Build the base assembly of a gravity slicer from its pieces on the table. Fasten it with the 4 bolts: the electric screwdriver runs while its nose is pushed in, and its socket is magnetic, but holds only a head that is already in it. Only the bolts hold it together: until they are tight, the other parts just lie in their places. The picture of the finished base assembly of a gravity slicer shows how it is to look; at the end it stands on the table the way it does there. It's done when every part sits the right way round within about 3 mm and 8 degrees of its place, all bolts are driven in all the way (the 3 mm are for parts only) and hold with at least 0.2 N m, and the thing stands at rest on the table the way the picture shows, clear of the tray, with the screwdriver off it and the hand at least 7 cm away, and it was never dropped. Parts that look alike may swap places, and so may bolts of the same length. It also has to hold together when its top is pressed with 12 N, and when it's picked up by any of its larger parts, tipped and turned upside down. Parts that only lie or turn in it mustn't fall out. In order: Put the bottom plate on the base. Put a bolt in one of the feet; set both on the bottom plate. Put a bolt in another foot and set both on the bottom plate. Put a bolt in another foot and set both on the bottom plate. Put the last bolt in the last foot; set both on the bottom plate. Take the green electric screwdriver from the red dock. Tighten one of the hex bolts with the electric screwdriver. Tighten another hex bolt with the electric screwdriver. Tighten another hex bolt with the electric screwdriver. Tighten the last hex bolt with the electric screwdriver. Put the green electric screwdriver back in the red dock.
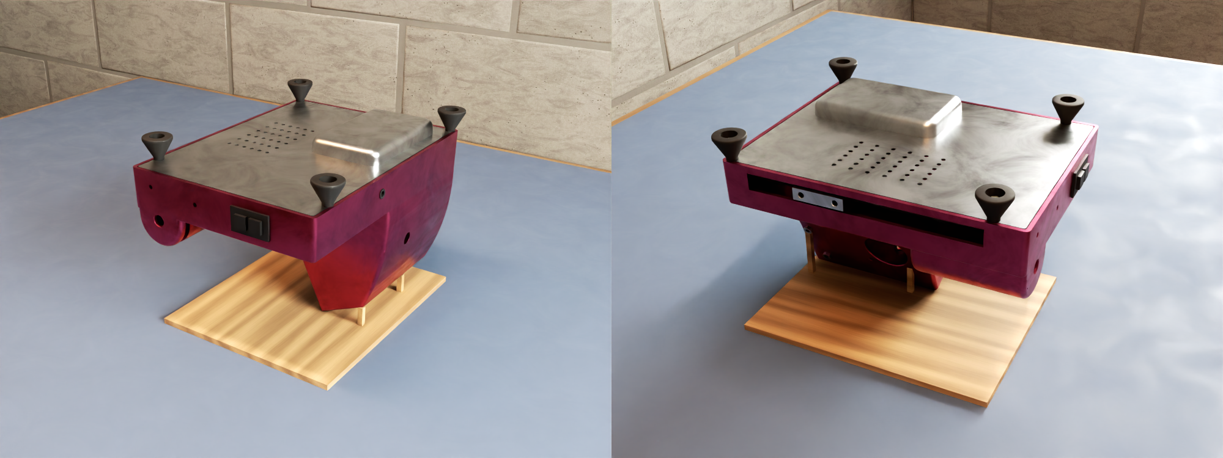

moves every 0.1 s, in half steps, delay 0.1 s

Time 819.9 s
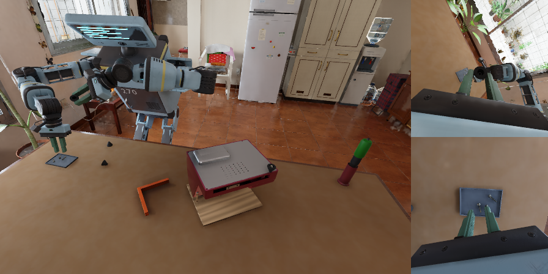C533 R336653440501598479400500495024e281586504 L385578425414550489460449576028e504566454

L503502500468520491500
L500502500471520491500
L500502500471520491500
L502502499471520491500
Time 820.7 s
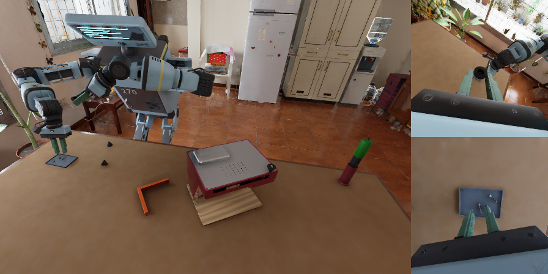C533 R336653440501598479400500495024e281586504 L385579425418556490484493598028e502568453

L502500499486512496500e498494501
Re502494499 L502500499493506498500
Le500498500
hold
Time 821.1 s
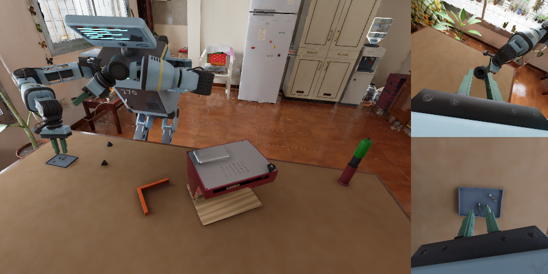C533 R336652440501598479400500495024e281585504 L385578425418557491489500599028e501566453

hold
hold
hold
hold
hold
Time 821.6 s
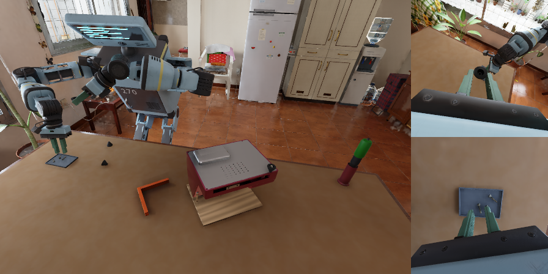C533 R336653440501598479400500495024e281586504 L385579425418557491489500599028e501567453

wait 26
R502506496500500500495
R504518486
R503528482500500500496
R501532483
R501530489
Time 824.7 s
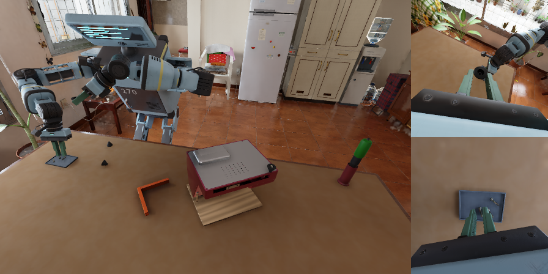C533 R337657437501598479400500495015e283588502 L385579425418557491489500599028e501567453

R502524496
R500514500
hold
hold
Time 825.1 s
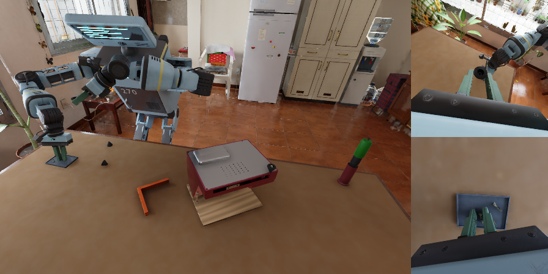C533 R337661436501598479400500495015e284590501 L385579425418557491489500599028e501567453

R500500500500500500485
hold
hold
hold
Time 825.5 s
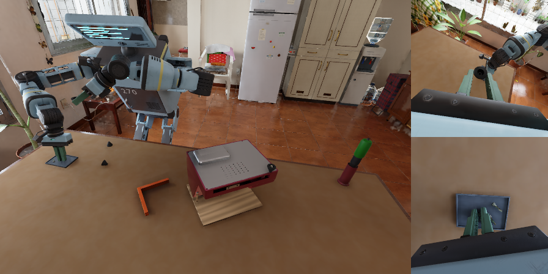C533 R337661436501598479400500495008e284590501 L385579425418557491489500599028e501567453

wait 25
R500496500
R500482500
R502462499
R505434496498494494500e491468508
R510414497497486487500
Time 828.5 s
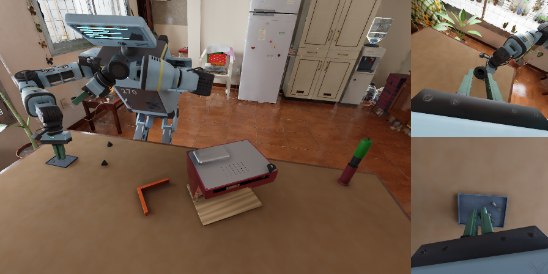C533 R337656436502598479400501495008e282586502 L385579425418557491489499599028e501567453

R513410497494480481500
R513418497493476477500
R516422494489474475500
R519424494489472475500
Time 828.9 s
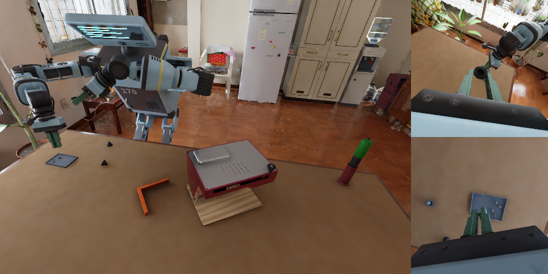C533 R340637435519595475403514479008e278582508 L385579425418557491489500599028e501567453

R522422495488472476500e486484520
R522422495486474475500
R521424497486476475500
R520426496485476476500
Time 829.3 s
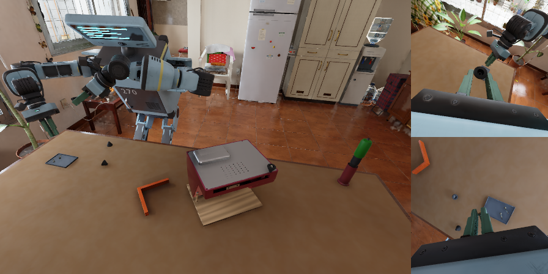C533 R344620434541587472413527458008e276579512 L386579425418557491489499599028e501567453

R523428493483476477500
R525428492482478476500
R528428492482478476500
R527430495481478474500
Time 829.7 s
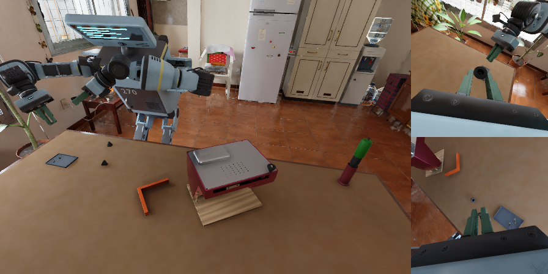C533 R349604433560574470427534440008e275580512 L385579425418557491489500599028e501567453

R530432495479480476500e503502497
R530434492479482476500
R533438493478480477500
R533444493476482476500
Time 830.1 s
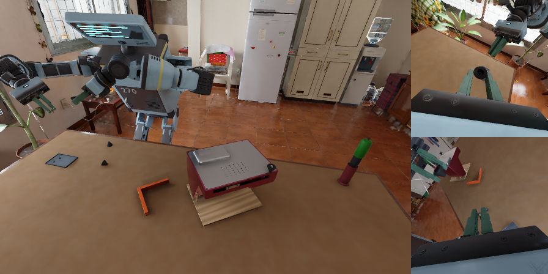C533 R356589431576558470444535425008e277581510 L385579425418557491489500599028e502566453

R533442493476484476500
R535448491476484476500
R536452493476486476500
R537456494473486475500
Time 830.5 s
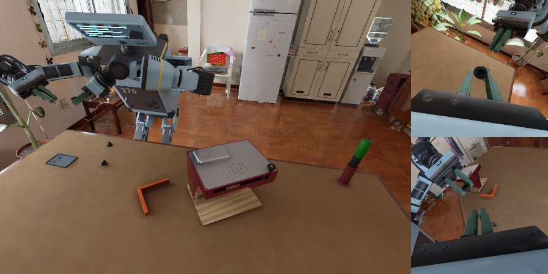C533 R363578429588538472460529413008e279586507 L385579425418557491489500599028e502566453

R536458493473488475500
R538462491473488475500
R538468491473490475500
R539474493473492475500
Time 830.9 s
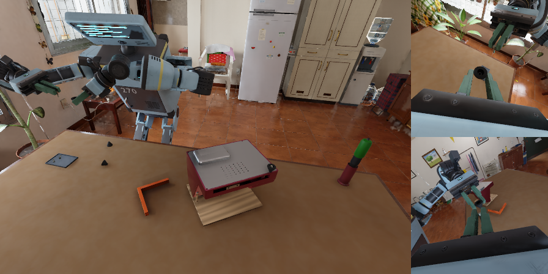C533 R371569428595517475472516405008e284594502 L385579425418557491489500599028e502566453

R542478493474492473500
R543484492475494474500e534546476
R549492489482496482500
R550498491488498489500
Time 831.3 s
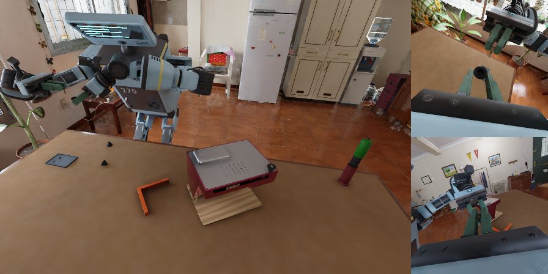C533 R380565426598495479479502402008e292603496 L385579425418557491489499599028e501567453

R536506496
R516516500
R503512500
hold
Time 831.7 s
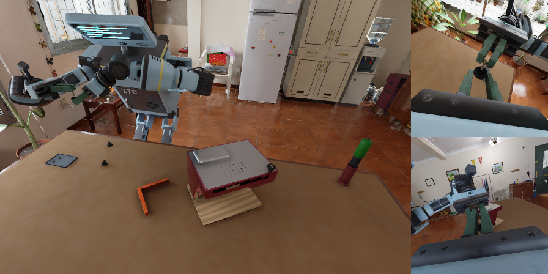C533 R386567425597491479479499402008e295605495 L385579425418557491489500599028e501567453

hold
hold
hold
R500500500
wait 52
R500502500
R500506500
R500510500
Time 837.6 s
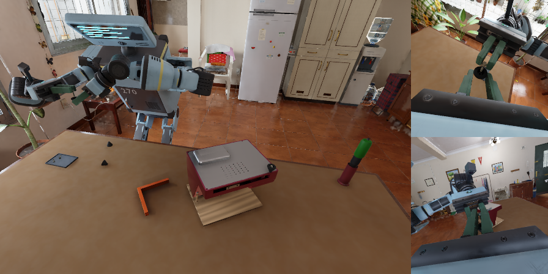C533 R386567425597491480479499402008e295606495 L385579425418557491489500599028e501567453

R500512500
R500512500
hold
hold
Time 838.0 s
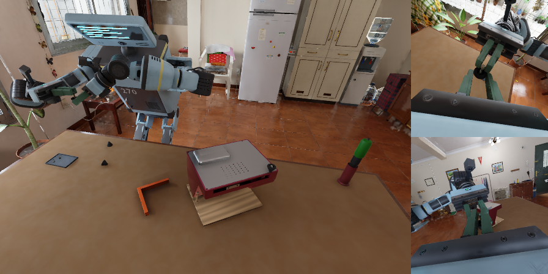C533 R386570425597491480479499402008e295607495 L385579425418557491489500599028e501567453

hold
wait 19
R500500500503498497500
R500504500
R500508500
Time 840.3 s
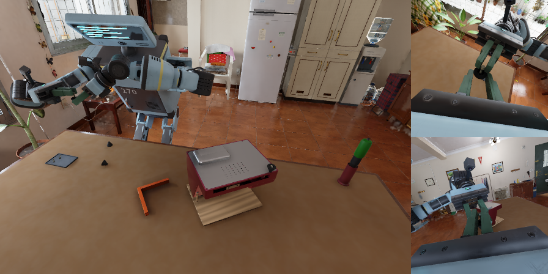C533 R386570425598490480480501402008e295607495 L385579425418557491489500599028e501567453

R501510502
R501512502
R500510500
hold
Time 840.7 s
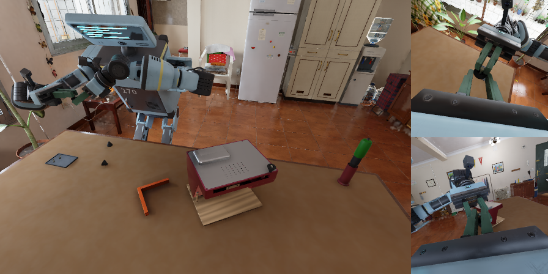C533 R386572425597490480480501402008e295609496 L386579425418557491489499599028e501567453

hold
hold
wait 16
R500500500500500500514
R500500500500500500510
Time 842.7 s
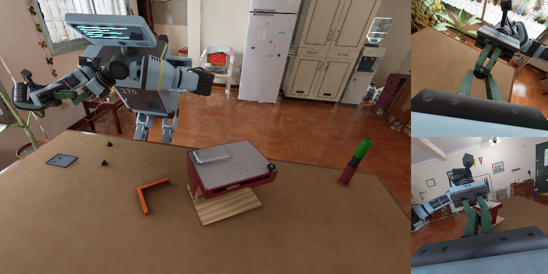C533 R386572425598490480480501402011e295609496 L385579425418557491489499599028e501567453

hold
hold
hold
R491496505 L500500497
R480490507
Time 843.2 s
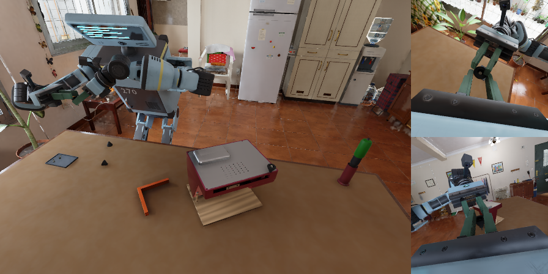C533 R386572425597490480480501402018e295609496 L385579425418557492489499599028e501567453

R451490511
R428494515
R409496517
R405496516
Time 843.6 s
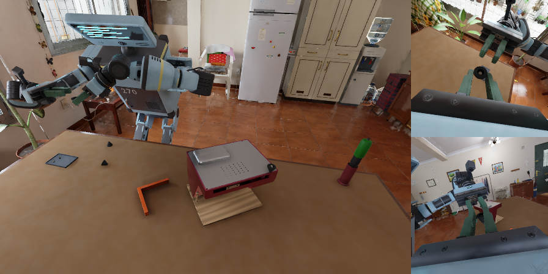C533 R374570427597490480480501402018e288609502 L385579425418557491489500599028e501567453

R414496513
R430498513
R451498511
R470498505
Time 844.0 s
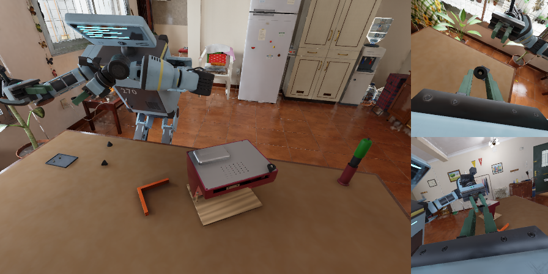C533 R357570431597490480480501402018e283608509 L385579425418557491489500599028e501567453

R487498500
hold
hold
hold
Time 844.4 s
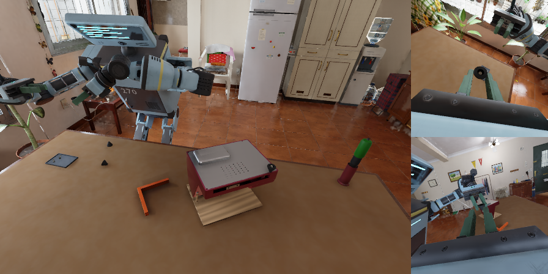C533 R354569431598490480480501402018e283608509 L385579425418557491489500599028e501567453

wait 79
L508502501
L524502500499498498500
L550504499499494498500
L577506500502490499500
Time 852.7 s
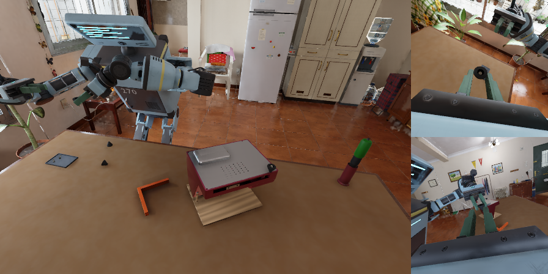C533 R354570431598490480480501402018e283608509 L389579425419558490488500599028e506567455

L594506498502488499500
L599506499502488499500
L602506499502488499500
L602508499500490497500e573510561
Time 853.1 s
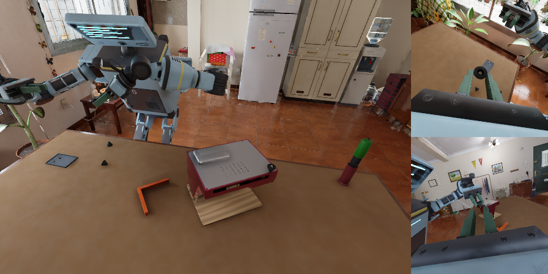C533 R354569431598490480480501402018e283608509 L409580425420558483479499598028e523571465

L601508500499490498500
L599508502500490500500
L599512499502492499500
L601512498502492499500
